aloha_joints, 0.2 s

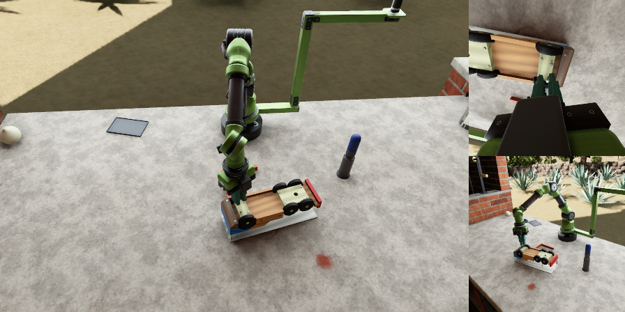R joints 10 30 3 89 -17 74 -64, 458 -51 891, -1 8 -100, 56 -83 -7, 11. Camera 1060 -115 1685, -70 6 -71, 7 100 1
[0.182, 0.520, 0.048, 1.546, -0.301, 1.285, -1.116, 0.12]

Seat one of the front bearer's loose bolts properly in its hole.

[0.109, 0.516, -0.019, 1.571, -0.311, 1.245, -0.848, 0.12]
